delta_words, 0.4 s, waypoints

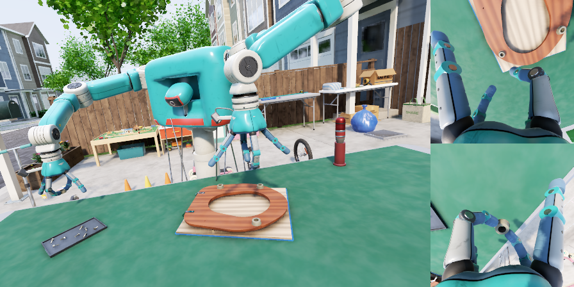R -593 312 748, 0 100 0, 10 0 99, 20, tips 0 -18 112, 89 0 115, 0 15 111, -83 0 118. L 64 187 516, 1 100 1, -16 0 99, 37, tips 0 26 123, 95 0 110, 0 -25 123, -93 0 112. Base. Camera 382, -3 25 97, 99 12 0

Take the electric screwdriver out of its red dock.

R right 2 near 4 ccw 1 close 15t500504498i500500500m500494497r500500500 L right 3 tipaway 0 open 1t500500500i502500498m500500500r497500497 B499499505
